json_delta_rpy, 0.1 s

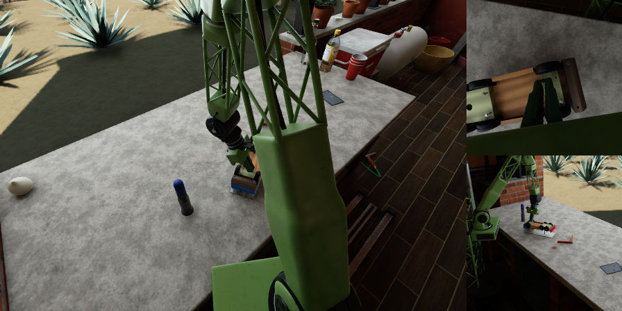R 499 43 99, -23 -41 -88, -87 49 0, 6. Base. Head -8 48. Camera 18 184 739, 66 -9 -74, -14 -99 0

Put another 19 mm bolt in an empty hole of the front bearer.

{"arm": {"position": {"x": -0.1, "y": 0.0, "z": -1.3}, "grip": 0.00}}
